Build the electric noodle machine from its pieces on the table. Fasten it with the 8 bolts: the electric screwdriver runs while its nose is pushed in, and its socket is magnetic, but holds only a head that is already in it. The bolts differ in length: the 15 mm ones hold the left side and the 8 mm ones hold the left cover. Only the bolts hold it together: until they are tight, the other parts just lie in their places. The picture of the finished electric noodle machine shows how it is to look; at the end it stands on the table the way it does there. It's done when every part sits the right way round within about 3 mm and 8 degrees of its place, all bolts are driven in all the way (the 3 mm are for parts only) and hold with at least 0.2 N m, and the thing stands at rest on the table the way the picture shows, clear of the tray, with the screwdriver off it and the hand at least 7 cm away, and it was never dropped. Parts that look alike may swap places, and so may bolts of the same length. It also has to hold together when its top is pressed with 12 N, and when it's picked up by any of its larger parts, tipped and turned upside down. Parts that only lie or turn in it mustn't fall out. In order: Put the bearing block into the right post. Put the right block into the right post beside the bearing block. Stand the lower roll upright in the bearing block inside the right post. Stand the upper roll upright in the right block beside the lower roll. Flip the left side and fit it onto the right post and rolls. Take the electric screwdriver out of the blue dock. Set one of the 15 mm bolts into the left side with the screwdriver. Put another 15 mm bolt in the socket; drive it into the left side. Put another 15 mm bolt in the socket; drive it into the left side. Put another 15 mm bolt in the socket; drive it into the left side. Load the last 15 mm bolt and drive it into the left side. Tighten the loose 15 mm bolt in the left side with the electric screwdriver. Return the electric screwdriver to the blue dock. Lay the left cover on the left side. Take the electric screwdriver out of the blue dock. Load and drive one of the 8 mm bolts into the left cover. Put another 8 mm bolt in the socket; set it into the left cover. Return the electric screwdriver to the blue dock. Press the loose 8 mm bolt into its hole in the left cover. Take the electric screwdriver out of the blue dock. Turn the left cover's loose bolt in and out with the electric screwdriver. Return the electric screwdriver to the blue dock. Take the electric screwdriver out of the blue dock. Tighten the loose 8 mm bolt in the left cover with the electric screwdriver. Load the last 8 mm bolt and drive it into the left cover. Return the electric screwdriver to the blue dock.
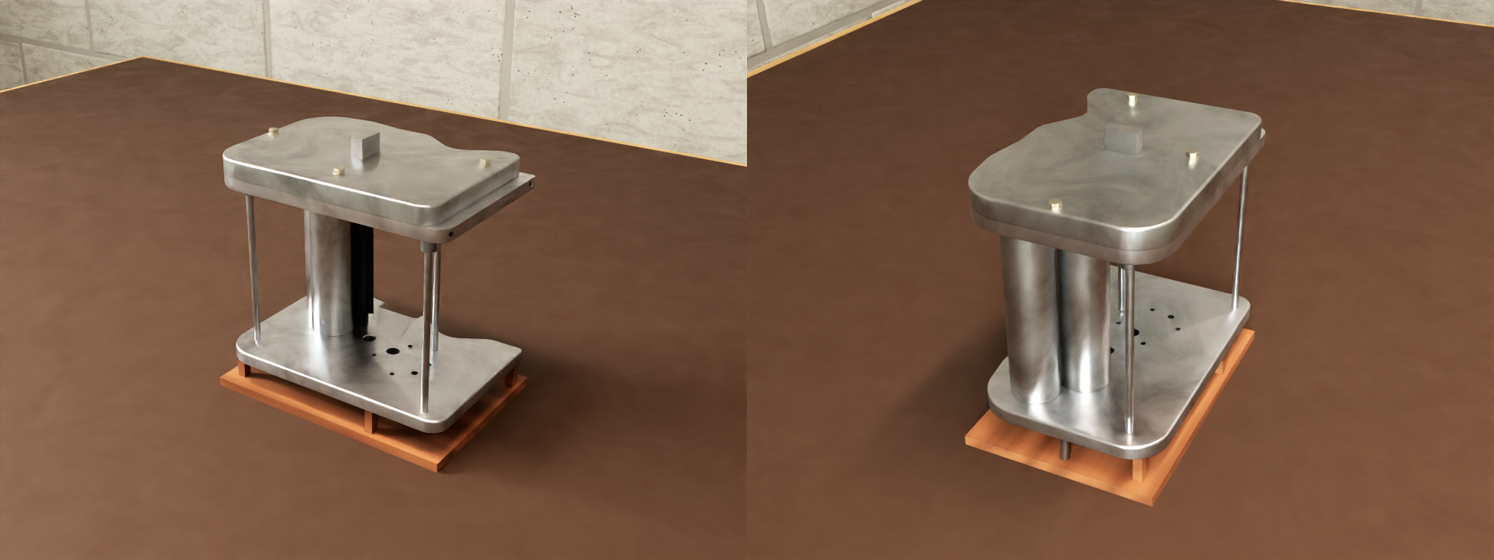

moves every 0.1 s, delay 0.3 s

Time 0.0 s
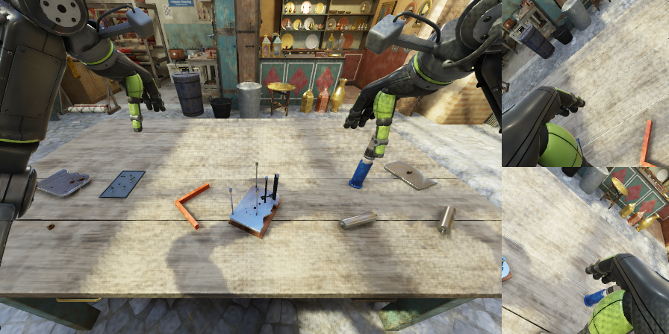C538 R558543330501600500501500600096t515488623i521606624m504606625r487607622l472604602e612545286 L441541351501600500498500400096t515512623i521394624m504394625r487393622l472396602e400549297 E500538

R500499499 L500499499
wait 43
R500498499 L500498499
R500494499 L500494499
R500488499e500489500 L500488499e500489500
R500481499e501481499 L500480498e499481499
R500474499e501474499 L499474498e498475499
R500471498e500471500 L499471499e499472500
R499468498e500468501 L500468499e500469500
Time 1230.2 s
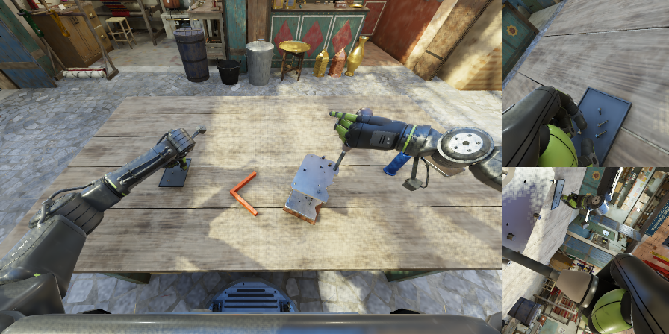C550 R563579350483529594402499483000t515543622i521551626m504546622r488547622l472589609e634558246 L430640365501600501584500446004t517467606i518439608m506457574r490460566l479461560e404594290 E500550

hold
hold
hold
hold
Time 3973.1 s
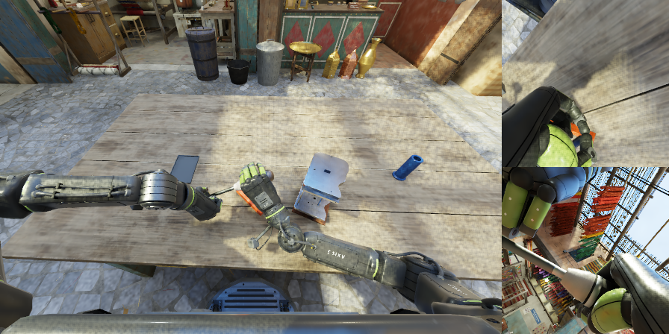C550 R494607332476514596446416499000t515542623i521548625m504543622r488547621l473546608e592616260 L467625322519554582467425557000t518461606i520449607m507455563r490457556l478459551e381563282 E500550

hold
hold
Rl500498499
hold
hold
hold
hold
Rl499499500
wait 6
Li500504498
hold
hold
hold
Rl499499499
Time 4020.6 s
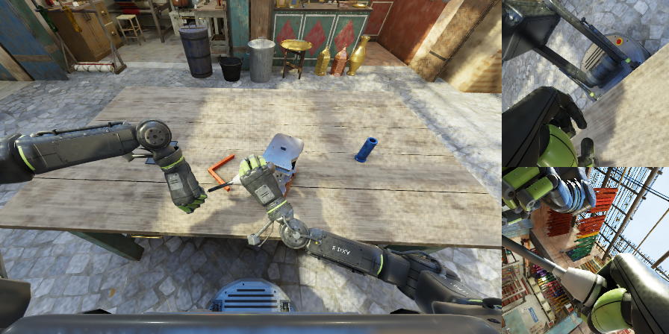C550 R497597336475514596446416498000t515542623i521549625m506543622r488547621l473546608e596614265 L461617320529590534490468594005t518467607i518439608m506456574r490460566l479461560e386552289 E500550

hold
hold
Rt501523490
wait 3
R502497500499500498500 L502498501500499500500
R504494502499500496500 L504496503499497499500
R508489504500500493500 L509494507497493499500
R512486505500500489500 L513493511496490498500
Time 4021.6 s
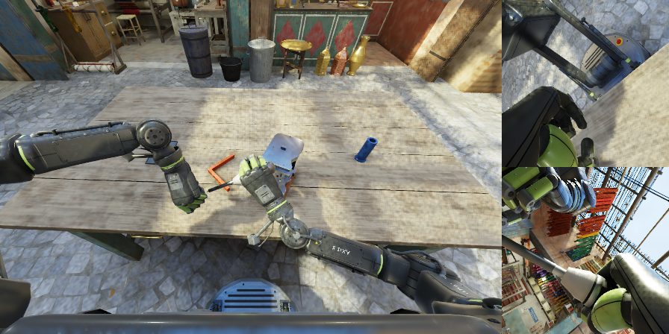C550 R497597336475514596445416498000t515542623i521549625m506543622r488547621l473546608e596614265 L461617320529590534490468594005t518467607i518439608m506456574r490460566l479461560e386552289 E500550

R516482507499501485500 L517491514495487497500
R518479509499501483500 L519488517494484497500
R519478509499500482500 L520488518493483497500
R519479509499500481500 L520488519493483497500
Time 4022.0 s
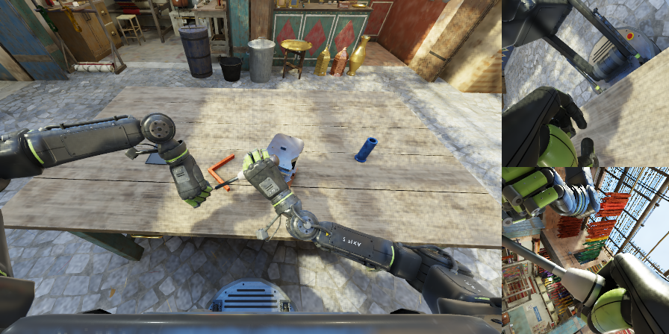C550 R501593338478518596435424499000t515542623i521549625m506543622r488547621l473546608e600610268 L465615324527590532478473594005t518467607i518439608m506456574r490460566l479461560e389552291 E500550

R518478510499501481500 L520489519494483497500e514497512
R518477510499501481500e519447519 L519488519494483496500
R519476510500500481500 L520489518494483496500e513498510
R520479507499500481500 L520491517493483497500
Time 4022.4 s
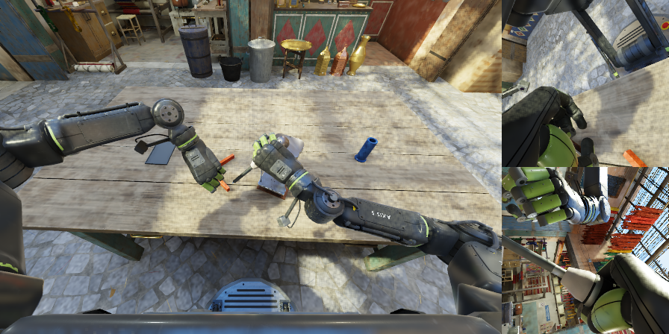C550 R505584342485523596417444500000t515542623i521549625m506543622r488547621l473546608e606593275 L470609332524593529455484588005t518467607i518439608m506456574r490460566l479461560e390552296 E500550

R520473508499501481500 L521487518494483496500
R519481508498501481500 L518492517494483496500
R518478510499501482500 L517488518496483495500
R516479511499501482500 L517487517497483494500
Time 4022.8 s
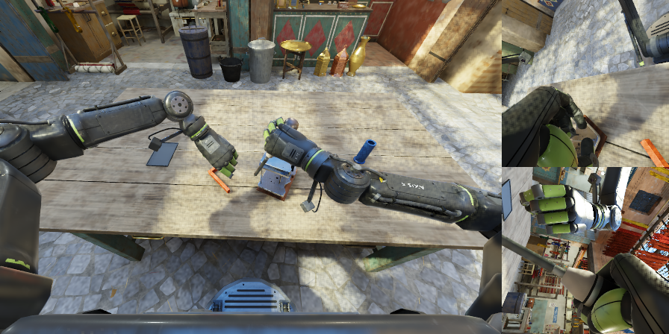C550 R514576343491526596405470500000t515542623i521549625m506543622r488547621l473546608e614571278 L479606336521594525433495574005t518467607i518439608m506456574r490460566l479461560e397551296 E500550

R513484509499500485500 L518487517497484493500e507497504
R511490506499500488500 L518487518497483493500
R508497503499501492500 L519488518498483493500
R504506501499501496500 L518492517498483493500
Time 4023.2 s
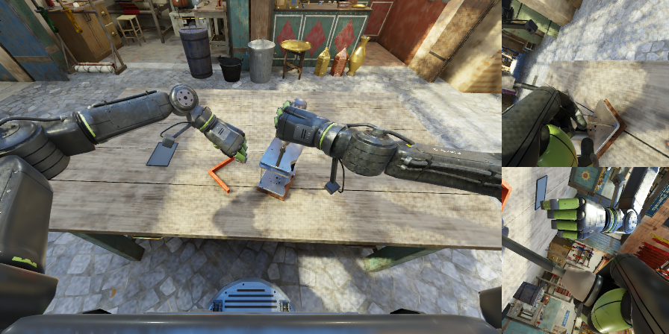C550 R521568348500528596400496501000t515542623i521549625m506543622r488547621l473546608e617553278 L486601344522595524417506555005t518467607i518439608m506456574r490460566l479461560e401552299 E500550

R501505500 L517489517498483492500
R500504499 L516489517498483492500e506497504
R500502499 L517490517498483492500
L518489517498483493500
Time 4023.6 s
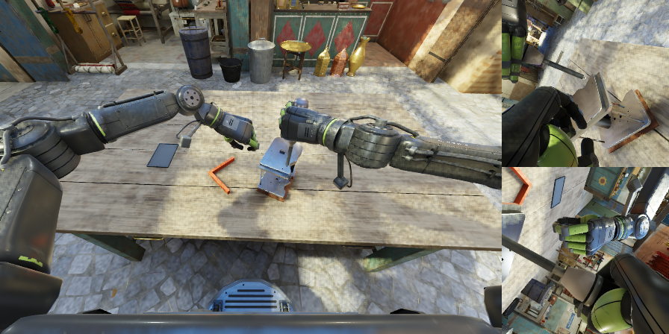C550 R527575353505528596400506503000t515542623i521549625m506543622r488547621l473546608e619553280 L497603356526593526407517533005t518467607i518439608m506456574r490460566l479461560e405557305 E500550

R499497499 L518488516498485493500
L516491514499487494500
L511494510499490496500
L506495505500493497500
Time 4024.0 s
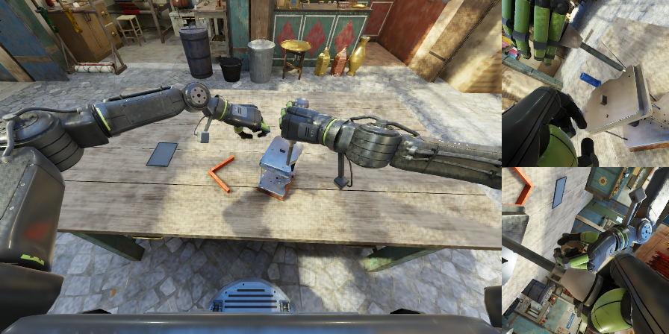C550 R525570350504528596400506502000t515542623i521549625m506543622r488547621l473546608e618549278 L502593361529591529404528507005t518467607i518439608m506456574r490460566l479461560e407550303 E500550

L502496502500496498500e503493500
hold
hold
L500496499
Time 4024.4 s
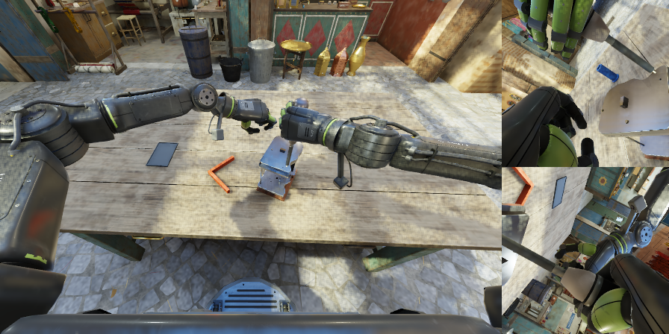C550 R525570350504528596400506502000t515542623i521549625m506543622r488547621l473546608e618549278 L507591365530590532406534494005t518467607i518439608m506456574r490460566l479461560e410547304 E500550

hold
hold
hold
hold
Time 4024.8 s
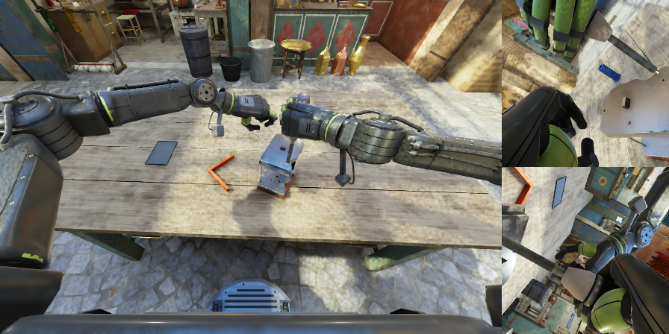C550 R525569353505528596400506503000t515542623i521549625m506543622r488547621l473546608e617549280 L507590368530590532406534494005t518467607i518439608m506456574r490460566l479461560e410545308 E500550

hold
hold
hold
hold
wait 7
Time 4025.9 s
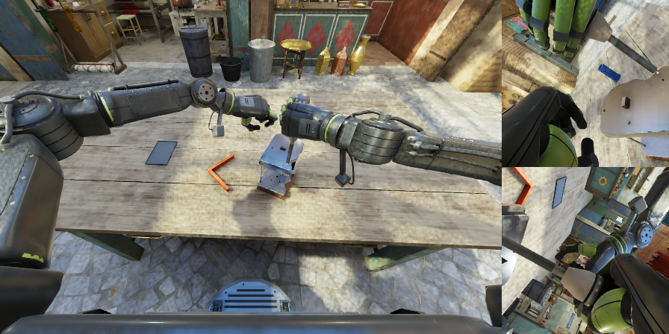C550 R525569352504528596400506503000t515542623i521549625m506543622r488547621l473546608e617549280 L507590368530590532406534494005t518467607i518439608m506456574r490460566l479461560e410545308 E500550

hold
hold
hold
hold
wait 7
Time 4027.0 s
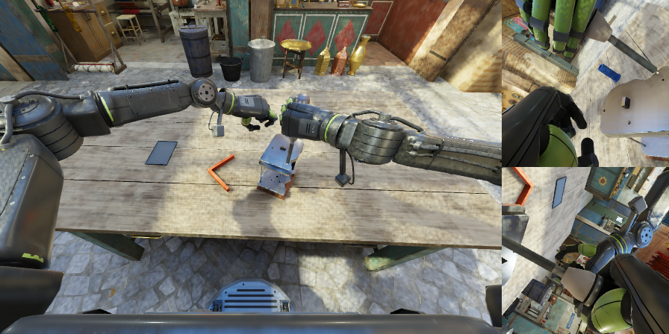C550 R525569352504528596400506503000t515542623i521549625m506543622r488547621l473546608e617549279 L507590368530590532406534494005t518467607i518439608m506456574r490460566l479461560e410545308 E500550

hold
hold
hold
hold
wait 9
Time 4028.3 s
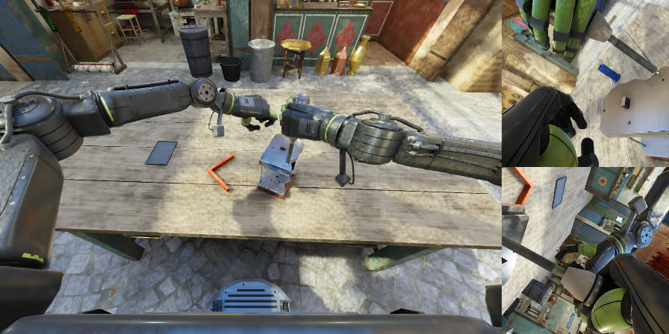C550 R525569352504528596400506503000t515542623i521549625m506543622r488547621l473546608e617549280 L507590368530590532406534494005t518467607i518439608m506456574r490460566l479461560e410545308 E500550

hold
Rl500498499
hold
hold
Rl499499500
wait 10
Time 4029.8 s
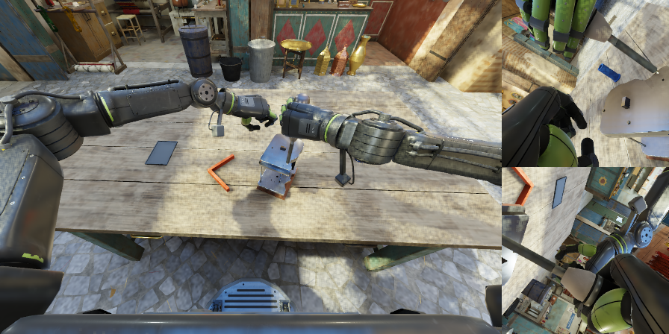C550 R525569352504528596400506503000t515542623i521549625m506543622r488547621l473546608e617549280 L507590368530590532406534494005t518467607i518439608m506456574r490460566l479461560e410545308 E500550

hold
Rl499498500
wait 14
R496499498500500499500
R491500498501500500500
R490500498502500500500
R494499498501500500500
R498498498
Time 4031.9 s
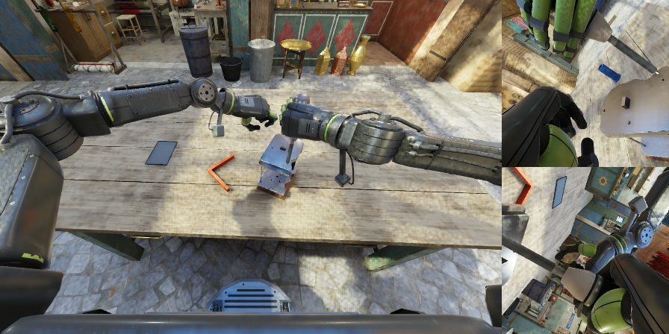C550 R524570352505528596400506503000t515542623i521549625m506543622r488547621l473546608e617549280 L507590368530590532406534494005t518467607i518439608m506456574r490460566l479461560e410545308 E500550

hold
hold
hold
hold
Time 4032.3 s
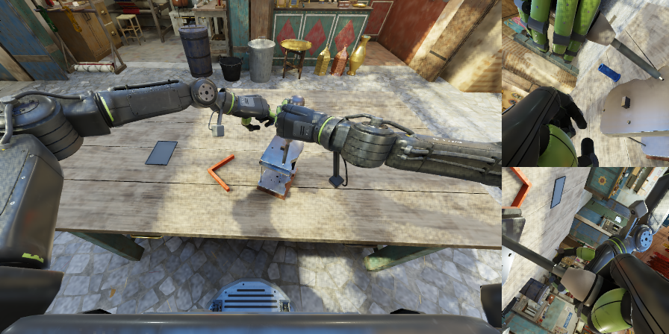C550 R522570352504526596400506503000t515542623i521549625m506543622r488547621l473546608e615550282 L507590368530590531406534494005t518467607i518439608m506456574r490460566l479461560e410545308 E500550

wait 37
R499501499 L499501499
R499504499 L499504499
R499504499 L499504499
hold
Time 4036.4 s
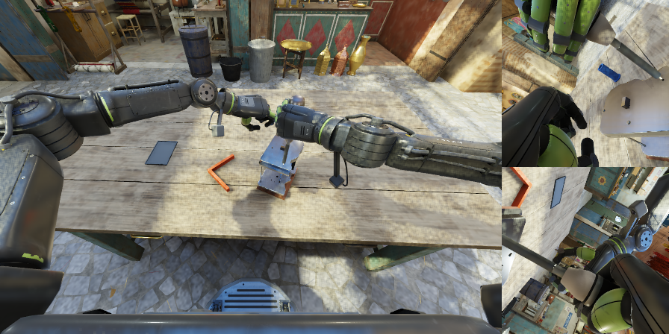C550 R522570352504526596400506503000t515542623i521549625m506543622r488547621l473546608e615550282 L507590368530590532406534495005t518467607i518439608m506456574r490460566l479461560e410545308 E500550

hold
hold
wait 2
Ri497479489
hold
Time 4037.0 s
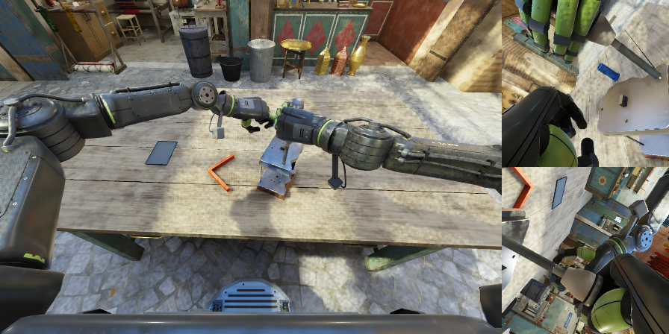C550 R522572352504526596400506503000t515542623i522549625m506543622r488547621l473546608e615552282 L507592368530590532406534494005t518467607i518439608m506456574r490460566l479461560e410546308 E500550

Ri497480489
Ri497481490
hold
hold
Ri497480490
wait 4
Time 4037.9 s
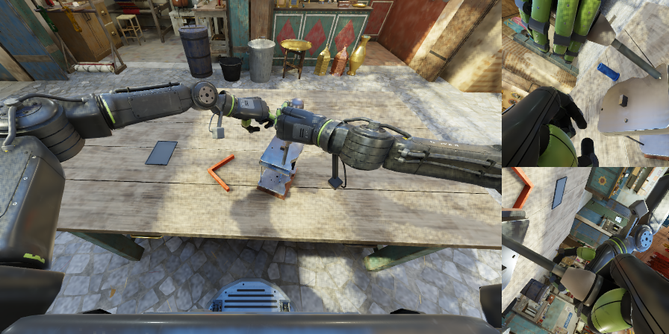C550 R522572352504526596400506503000t516542623i522549625m506543622r488547621l473546608e615552282 L507592368530590532406534494005t518467607i518439608m506456574r490460566l479461560e410546308 E500550

hold
hold
hold
hold
hold
hold
hold
hold
hold
Rl500498499
hold
hold
hold
hold
hold
hold
hold
hold
hold
hold
Rl499499500
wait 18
Ri497479489
hold
Rt501523490
hold
hold
hold
hold
hold
hold
hold
hold
hold
hold
hold
hold
hold
Rl499499499
hold
hold
R499498498
hold
R500498498
R500499498
R500500498
hold
